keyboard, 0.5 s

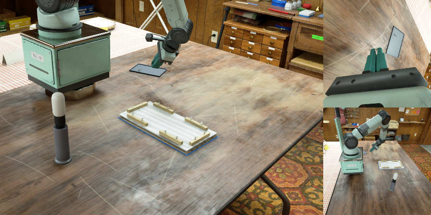R 2 552 1445, -39 78 49, -12 -57 81, 6. Camera 655, 2 46 89, 100 -5 0

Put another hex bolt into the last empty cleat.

> d1 f8 s80 k9 e12 j13 x5
